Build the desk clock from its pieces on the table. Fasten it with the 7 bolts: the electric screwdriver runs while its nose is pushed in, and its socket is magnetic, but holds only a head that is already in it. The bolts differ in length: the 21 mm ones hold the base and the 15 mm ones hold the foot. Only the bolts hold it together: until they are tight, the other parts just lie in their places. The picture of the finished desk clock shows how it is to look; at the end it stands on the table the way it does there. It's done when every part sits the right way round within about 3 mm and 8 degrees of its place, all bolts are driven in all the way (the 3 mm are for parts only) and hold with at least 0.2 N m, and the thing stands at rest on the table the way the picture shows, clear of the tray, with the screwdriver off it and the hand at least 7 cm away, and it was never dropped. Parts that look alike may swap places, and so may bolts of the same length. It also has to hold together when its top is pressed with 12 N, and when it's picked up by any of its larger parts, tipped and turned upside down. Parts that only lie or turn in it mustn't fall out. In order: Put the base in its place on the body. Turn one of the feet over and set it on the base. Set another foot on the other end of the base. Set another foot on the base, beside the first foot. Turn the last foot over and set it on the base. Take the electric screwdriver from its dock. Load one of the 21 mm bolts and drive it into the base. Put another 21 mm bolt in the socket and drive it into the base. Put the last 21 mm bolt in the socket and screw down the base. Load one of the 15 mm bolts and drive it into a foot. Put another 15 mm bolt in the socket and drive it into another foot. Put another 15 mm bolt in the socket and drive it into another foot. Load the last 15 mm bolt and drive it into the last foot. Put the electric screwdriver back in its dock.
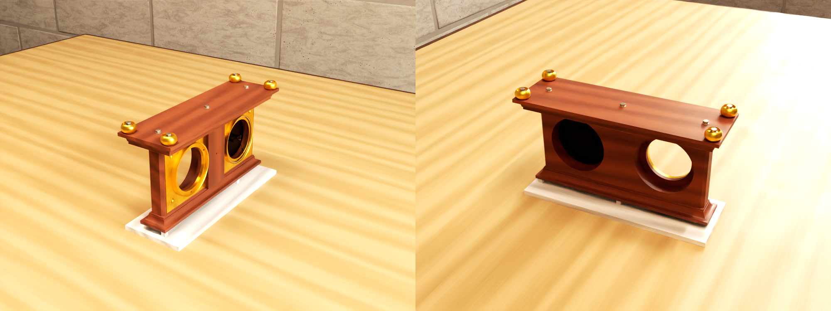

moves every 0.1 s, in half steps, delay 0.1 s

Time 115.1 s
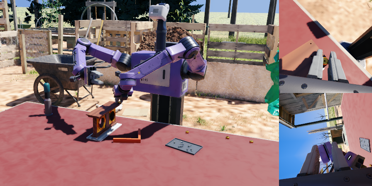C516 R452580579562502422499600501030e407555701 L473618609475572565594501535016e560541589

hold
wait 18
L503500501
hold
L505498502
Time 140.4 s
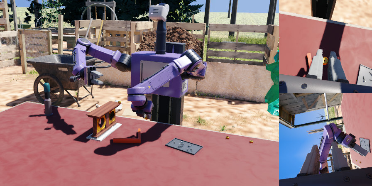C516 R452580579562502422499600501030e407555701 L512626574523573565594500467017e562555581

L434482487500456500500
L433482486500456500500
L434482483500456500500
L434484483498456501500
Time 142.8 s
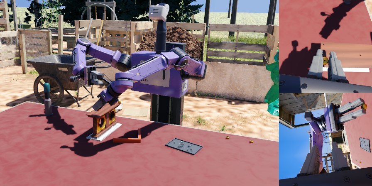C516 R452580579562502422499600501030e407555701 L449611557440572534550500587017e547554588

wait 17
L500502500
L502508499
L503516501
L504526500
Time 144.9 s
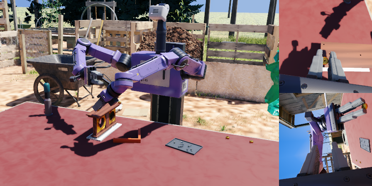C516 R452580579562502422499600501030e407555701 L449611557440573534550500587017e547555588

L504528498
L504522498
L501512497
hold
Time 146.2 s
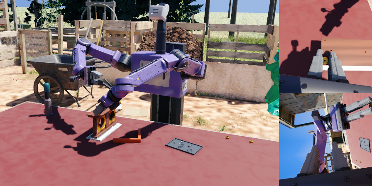C516 R452580579562502422499600501030e407555701 L450617557440573534550500587017e547556587

L502506499
L502508499
L500508500
L500500500
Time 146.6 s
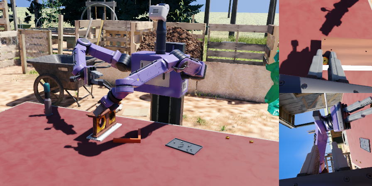C516 R452580579562502422499600501030e407555701 L450618557440572534550500587017e547557587

hold
hold
hold
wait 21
L500500500500500500515
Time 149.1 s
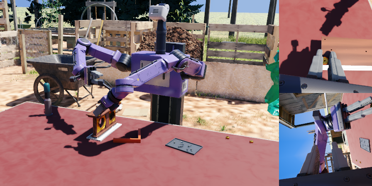C516 R452580579562502422499600501030e407555701 L450618557440573534550500587017e547557587

L500500500500500500513
hold
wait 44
L500496500
L501490502
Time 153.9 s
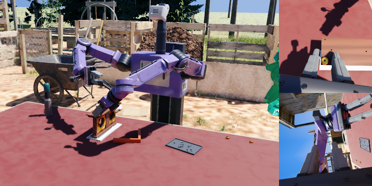C516 R452580579562502422499600501030e407555701 L450618557440573534550500587030e547557587

L503478501
L505466502500502500500
L514460501500506500505
L531460504500512500500
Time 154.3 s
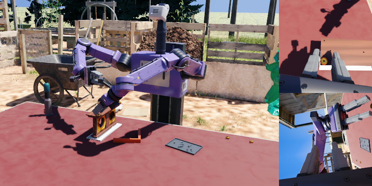C516 R452580579562502422499600501030e407555701 L450614557441573534550500586030e548555588

L555472505500520500500
L579488508500528500500
L598506509500536500500
L609516512502540499500
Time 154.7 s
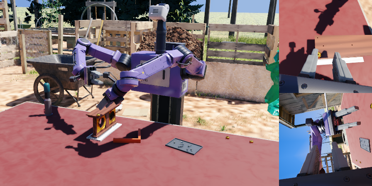C516 R452580579562502422499600501030e407555701 L459609558444573540559501581035e553551586

L613522512502544499504
L615524511502544499500
L615524511500544500500
L614524510500544500497
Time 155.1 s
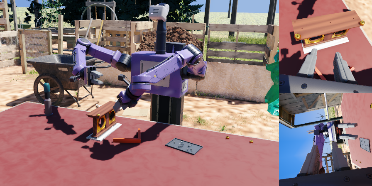C516 R452580579562502422499600501030e407555701 L479612560456572553578501563039e564549582

L614522510501546497500
L613524508501546497500
L615526507501544497500
L617526508500544500500
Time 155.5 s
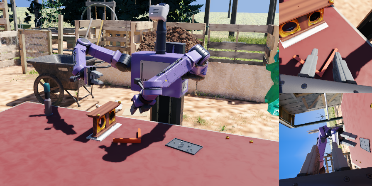C516 R452580579562502422499600501030e407555701 L500616562472573563592501540036e572549580

L619524511500544500500
L618524514502544499500
L618524512501544497500
L617522510501544497500
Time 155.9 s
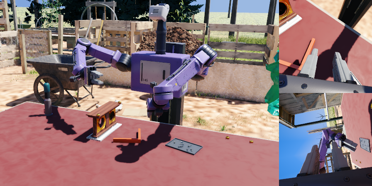C516 R452580579562502422499600501030e407555701 L522621563489573568599502514036e580548579

L617520508499546498500e546498501
L617520508499546498500
L617522508501544497500
L617522503502544499500
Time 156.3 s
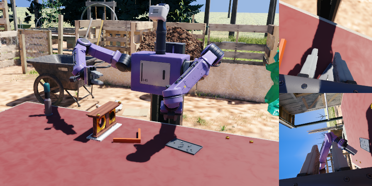C516 R452580579562502422499600501030e407555701 L543624565509573568599501486036e589548580

L616522502502544499500e555502505
L615524500500544500500
L615524500499544498500
L615524500499544498500e564510514
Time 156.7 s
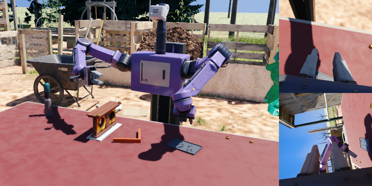C516 R452580579562502422499600501030e407555701 L565628565526573563592501460036e598548581

L615520500499544498500
L616520502499544498500
L616520502501544497500e579520526
L615520502502544499500
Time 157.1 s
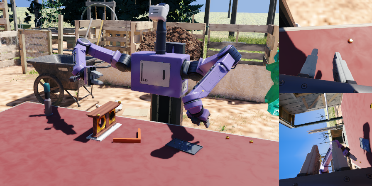C516 R452580579562502422499600501030e407555701 L586632564542573554578501437036e611549584

L607520502502542499500
L596520501500538500500
L577516500499532498500e565536533
L555512500499522498500
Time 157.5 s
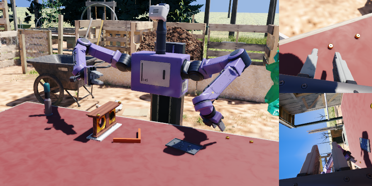C516 R452580579562502422499600501030e407555701 L606636564554573541559501419036e626555590

L532508501499514498500
L514504501
hold
hold
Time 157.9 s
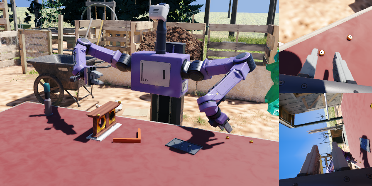C516 R452580579562502422499600501030e407555701 L613638564559573535550501414036e633559594

hold
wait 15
L504504503500500500503
L506510508
L513524516500500500495
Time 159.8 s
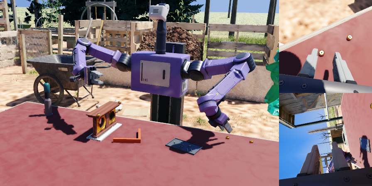C516 R452580579562502422499600501030e407555701 L613638564559573535550500413039e633559594

L521536523
L522544524502500499496
L522542520
L516536514e516530509
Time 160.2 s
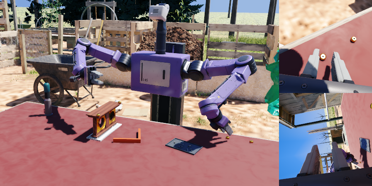C516 R452580579562502422499600501030e407555701 L616643567559573535550501414030e636563596

L509526509
L506518506
L502510504
hold
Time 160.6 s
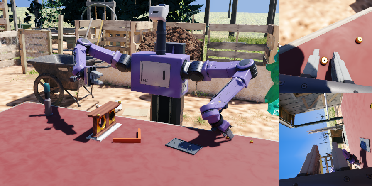C516 R452580579562502422499600501030e407555701 L619649569559572535550501414030e638567597

L500502500
hold
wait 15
L500502500498500501495
hold
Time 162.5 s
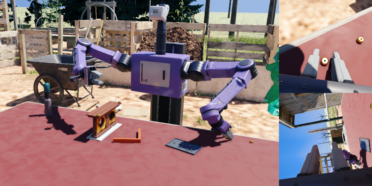C516 R452580579562502422499600501030e407555701 L619650570560572535550501413030e638568597

L500502500500500500495
hold
L502502499501500502495
hold
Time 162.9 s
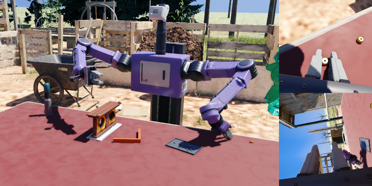C516 R452580579562502422499600501030e407555701 L619650570560572535550500413020e638567597

L502502499500500500495
L500502500500500500500
hold
hold
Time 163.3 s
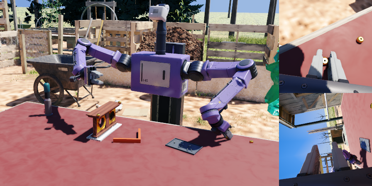C516 R452580579562502422499600501030e407555701 L619650569560572535550500413017e638568597

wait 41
L500496500
L500488500
L493472504500496500500
L483456507500492500500
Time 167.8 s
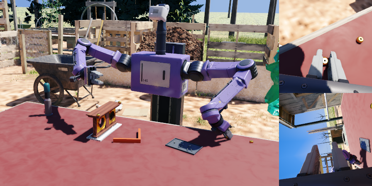C516 R452580579562502422499600501030e407555701 L619649569559573535550501413017e639567597

L462442513500486500500e480452492
L441436520502478499500
L418434528502470499500e450430479
L404438533502462499500
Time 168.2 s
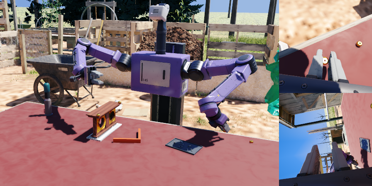C516 R452580579562502422499600501030e407555701 L613640572556573539556500417017e636560596

L396442535500458500500
L394444536501456502500e441440486
L392448535501456502500
L390450531501456502500e446458492
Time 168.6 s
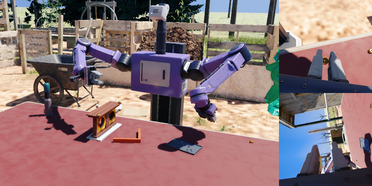C516 R452580579562502422499600501030e407555701 L595629578546573551575500433017e624547593

L387456531501456502500
L385460532501456502500e452470496
L384462532501454502500
L379464533501454502500e457478496
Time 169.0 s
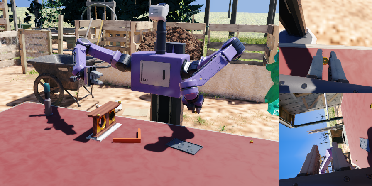C516 R452580579562502422499600501030e407555701 L575620585530573562590500456017e615539592

L377468534501454502500
L377474534500454500500
L377478534501454502500e464488496
L379478533501452502500
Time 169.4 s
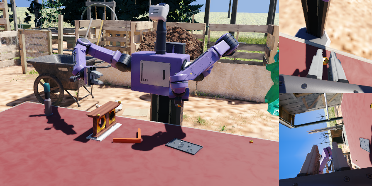C516 R452580579562502422499600501030e407555701 L552614591512573568598500482017e606535592

L381478532501452502500
L382478529501452502500
L382480529499454503500e468486503
L382482529499454503500
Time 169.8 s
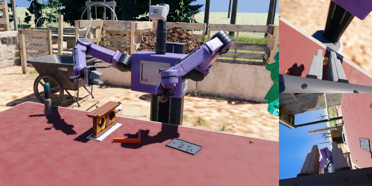C516 R452580579562502422499600501030e407555701 L530610598493572569599500511017e599532592

L384484530499454503500
L384488528501452502500
L383492526501454502500
L382496524500454500500
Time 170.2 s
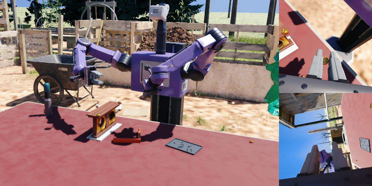C516 R452580579562502422499600501030e407555701 L508607603474573564592500538017e592529593

L382502524498454501500
L382506524498452501500
L383510526499452503500
L383514526499454503500
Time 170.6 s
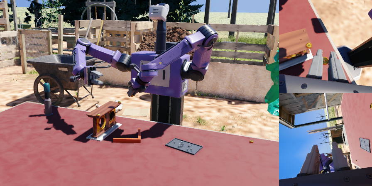C516 R452580579562502422499600501030e407555701 L486607608458573554578499562017e581526596

L391516524499456503500
L402518520499460503500
L423512514499470503500
L446506509499478503500
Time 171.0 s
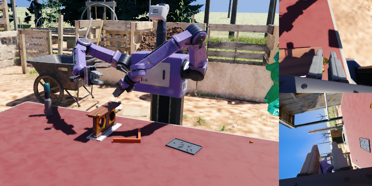C516 R452580579562502422499600501030e407555701 L466610612445573540558500581017e568525600

L469500505
L488500502500494500500
L496500500500498500500
L500500500
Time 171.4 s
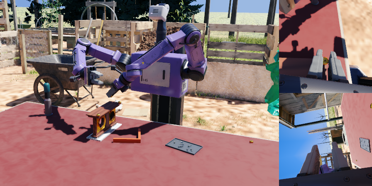C516 R452580579562502422499600501030e407555701 L458611613440573534550500586017e563525602

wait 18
L500500500
L500506500
L498512501
L498522501
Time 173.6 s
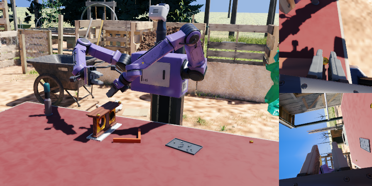C516 R452580579562502422499600501030e407555701 L458611613440573534550500587017e562526602

L498528501
L498524501
L501518502
hold
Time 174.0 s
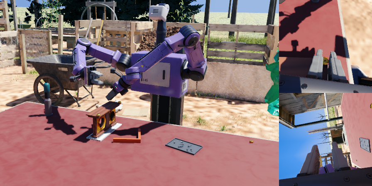C516 R452580579562502422499600501030e407555701 L458616613440573534550500587017e561528600

hold
hold
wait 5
L500502500
L500504500
